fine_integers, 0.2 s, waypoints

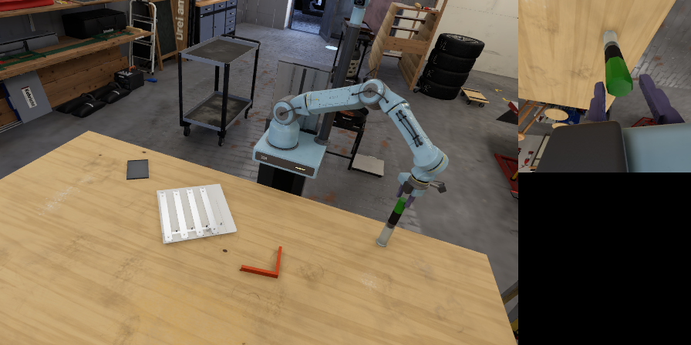R 383 562 997, -1 -1 -100, -86 -52 1, 45. Base. Camera 1406 258 1691, -79 -20 -58, -33 93 12
38333,56193,99701,27305,-15397,-31,4501,0,0,0

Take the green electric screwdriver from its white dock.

38472,56169,97502,27319,-15406,-37,4500,-1,3,1
